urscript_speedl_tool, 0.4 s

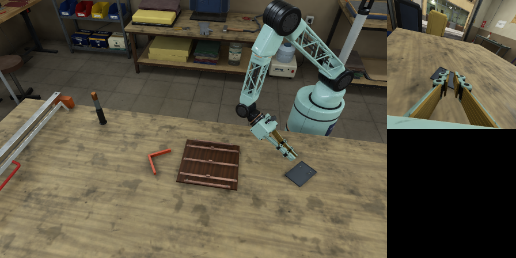R 503 1035 856, 66 43 -61, -61 -17 -78, 15. Base. Camera 1120, 0 70 71, 100 0 0

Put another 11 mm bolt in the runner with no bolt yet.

speedl(in_tool([-0.007, -0.078, 0.119, -0.28, 0.02, 0.50]), a=5)
rq_move(234)
set_base([0.000, 0.000, 0.000])
